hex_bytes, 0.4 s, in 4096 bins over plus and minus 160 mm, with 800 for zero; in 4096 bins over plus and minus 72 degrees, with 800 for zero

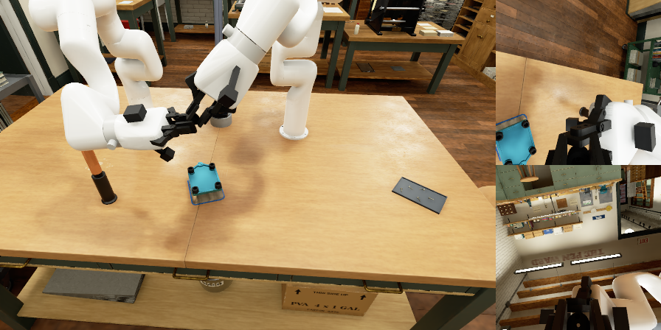R -137 324 529, 98 -17 -7, 4 -17 98, 20. L -100 289 519, -61 77 -19, -77 -63 -8, 20. Camera 1427, 0 64 77, 100 -1 0

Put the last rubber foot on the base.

7FF7FB7FF8008008008BB800800800800800800FEB
